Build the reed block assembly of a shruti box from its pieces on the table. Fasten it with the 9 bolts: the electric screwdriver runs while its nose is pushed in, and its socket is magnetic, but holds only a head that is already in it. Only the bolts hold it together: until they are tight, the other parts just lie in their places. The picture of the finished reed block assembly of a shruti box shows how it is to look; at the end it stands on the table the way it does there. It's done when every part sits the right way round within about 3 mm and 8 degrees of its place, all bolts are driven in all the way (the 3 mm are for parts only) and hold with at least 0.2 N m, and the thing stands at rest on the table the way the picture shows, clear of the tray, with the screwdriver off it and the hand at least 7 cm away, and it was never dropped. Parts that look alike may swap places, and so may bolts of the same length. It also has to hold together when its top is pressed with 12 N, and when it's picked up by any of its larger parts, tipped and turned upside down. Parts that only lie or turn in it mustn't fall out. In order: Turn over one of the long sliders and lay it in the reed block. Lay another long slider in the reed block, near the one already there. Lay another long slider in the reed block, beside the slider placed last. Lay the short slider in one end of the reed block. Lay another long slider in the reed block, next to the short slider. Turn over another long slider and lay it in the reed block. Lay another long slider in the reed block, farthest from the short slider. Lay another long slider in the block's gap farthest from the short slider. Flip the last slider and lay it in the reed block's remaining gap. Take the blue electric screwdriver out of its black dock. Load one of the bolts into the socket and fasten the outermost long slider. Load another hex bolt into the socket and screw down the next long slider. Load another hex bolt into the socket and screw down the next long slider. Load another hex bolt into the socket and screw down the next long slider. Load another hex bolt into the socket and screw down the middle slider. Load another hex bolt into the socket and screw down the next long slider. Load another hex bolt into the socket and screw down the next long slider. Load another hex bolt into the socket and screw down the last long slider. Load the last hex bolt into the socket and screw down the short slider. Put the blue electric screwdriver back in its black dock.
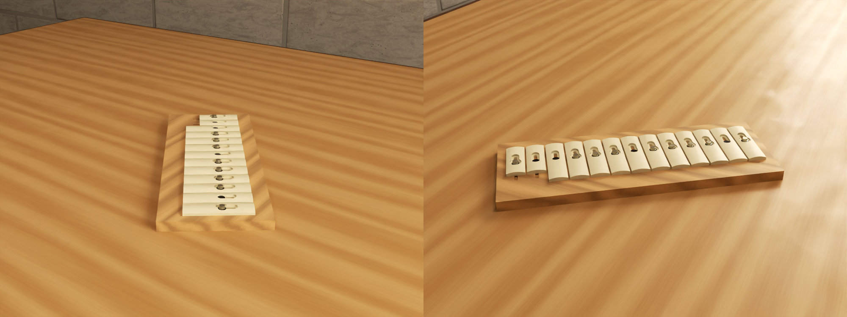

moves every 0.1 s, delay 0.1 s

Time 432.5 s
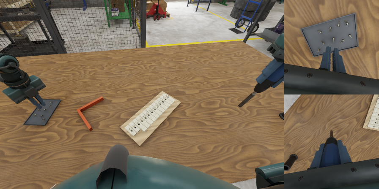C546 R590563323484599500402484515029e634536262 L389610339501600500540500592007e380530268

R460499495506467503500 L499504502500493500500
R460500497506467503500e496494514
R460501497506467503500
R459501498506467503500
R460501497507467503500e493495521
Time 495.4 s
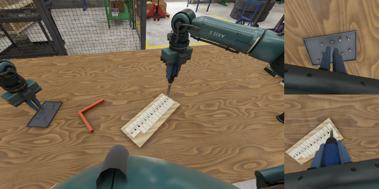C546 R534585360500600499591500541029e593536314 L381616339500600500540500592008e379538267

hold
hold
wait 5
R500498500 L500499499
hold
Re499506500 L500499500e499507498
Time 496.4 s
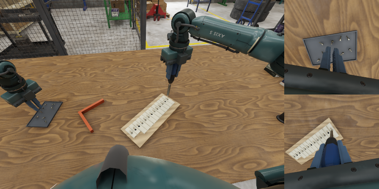C546 R534585360500600499591500541029e593536315 L381615339500600500540500592008e379538267

Re499511500 Le498511497
Le498512497
Re499508500
R500499499 L500500500
hold
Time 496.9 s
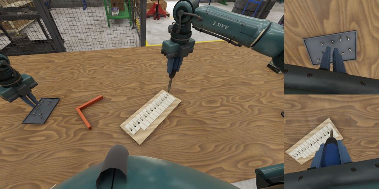C546 R534577360500600499591500541029e593533315 L381607339500600500540500592008e378536266

hold
hold
hold
hold
hold
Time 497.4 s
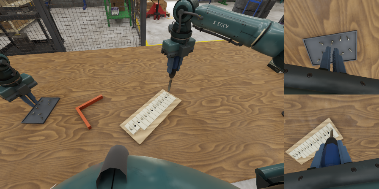C546 R534577360500600499591500541029e593533315 L381608339500600500540500592008e379536266

hold
hold
hold
hold
hold
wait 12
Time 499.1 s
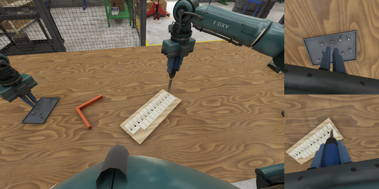C546 R534577360500600499591500541029e593533315 L381608339500600500540500592008e379536266

hold
hold
hold
hold
hold
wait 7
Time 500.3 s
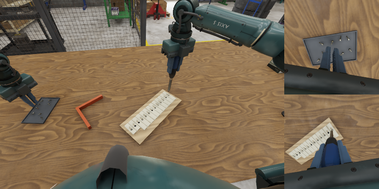C546 R534577360500600499591500541029e593533315 L381608339500600500540500592008e379536266

hold
hold
hold
hold
hold
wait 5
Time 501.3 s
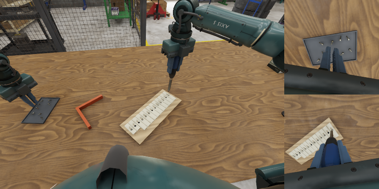C546 R534577360500600499591500541029e593533315 L381608339500600500540500592008e379536266

hold
hold
hold
hold
hold
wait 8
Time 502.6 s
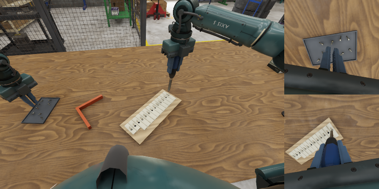C546 R534577360500600499591500541029e593533315 L381608339500600500540500592008e379536266

hold
hold
hold
hold
hold
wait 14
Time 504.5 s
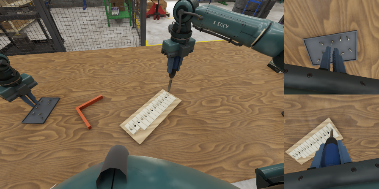C546 R534577360500600499591500541029e593533315 L381608339500600500540500592008e379536266

hold
hold
hold
hold
hold
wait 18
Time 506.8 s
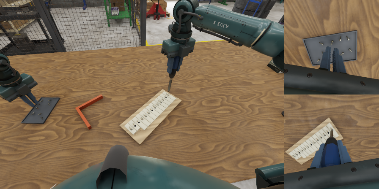C546 R534577360500600499591500541029e593533315 L381608339500600500540500592008e379536266

hold
hold
hold
hold
hold
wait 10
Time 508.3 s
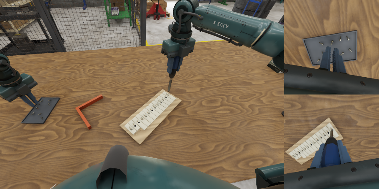C546 R534577360500600499591500541029e593533315 L381608339500600500540500592008e379536266

R500500500 L500501500
R501504499 L499506500
R503507498 L499510499
R503509498 L500513499500499499500
R502509499 L500514499
R500507500 L500513499
